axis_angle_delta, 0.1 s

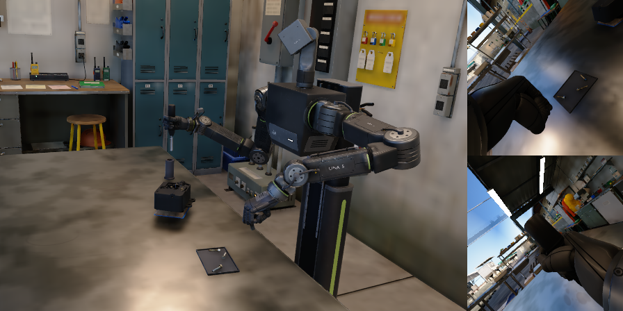R 429 -457 273, 76 65 2, 63 -75 19, 0, tips 29 52 87, 16 29 62, 5 30 63, -7 24 59, -17 25 60. L 423 353 145, 2 -2 -100, -93 37 -3, 0, tips 18 -37 67, 15 -40 104, 5 -37 62, -9 -34 55, -19 -33 50. Base. Camera 1021 1375 699, -43 -86 -28, -90 43 6

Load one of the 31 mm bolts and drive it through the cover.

right position: 0.1 0.3 0.0; rotation: -0.33 0.36 0.87 0.9; thumb: -0.1 1.1 -0.7; index: 0.1 0.9 -2.0; middle: 0.0 0.5 -2.2; ring: -0.1 1.0 -2.1; little: -0.1 1.0 -2.4
left position: 0.0 0.0 0.0; rotation: -0.09 -0.73 0.68 0.1; thumb: 0.0 0.0 0.0; index: -0.1 0.0 0.0; ring: 0.0 0.0 0.0; little: 0.0 0.0 0.0
base: 0.0 0.0 0.0
